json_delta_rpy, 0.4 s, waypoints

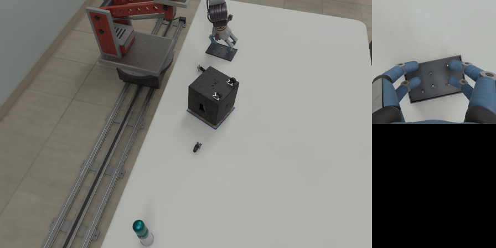R 670 -346 34, 14 32 -94, 94 -33 3, 56, tips 18 -36 136, 18 36 136, -18 36 136, -18 -36 136. Base. Camera 806 -1482 1001, -16 52 -84, 96 29 0

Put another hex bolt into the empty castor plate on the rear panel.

{"arm": {"position": {"x": 1.7, "y": -14.9, "z": 10.8}, "rotation": {"roll": -6.5, "pitch": 0.8, "yaw": 15.6}, "grip": 0.71, "thumb": {"thumb_x": 0.0, "thumb_y": -18.1, "thumb_z": 10.4}, "index": {"index_x": 0.0, "index_y": 18.2, "index_z": 10.3}, "middle": {"middle_x": 0.0, "middle_y": 17.7, "middle_z": 10.4}, "ring": {"ring_x": 0.0, "ring_y": -18.1, "ring_z": 10.1}}, "base": {"forward": 0.1, "left": -0.2, "turn_left": 0.0}}
